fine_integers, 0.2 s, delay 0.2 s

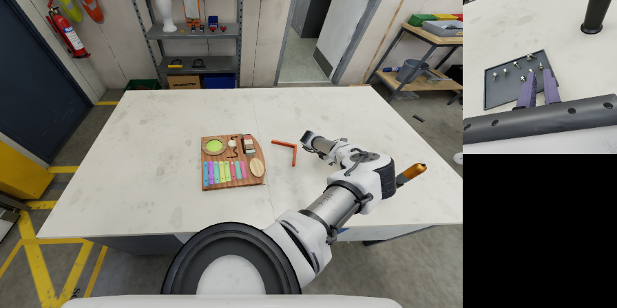R 716 -521 41, -10 -84 -53, -99 11 1, 13. Base. Head 0 52. Camera 245 0 690, 62 0 -79, 0 -100 0
71577,-52065,4143,15004,-16736,8256,1320,0,0,0,-6,9070

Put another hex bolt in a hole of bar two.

71310,-54686,2434,14908,-16848,8277,1320,5,-18,-1,-21,9071
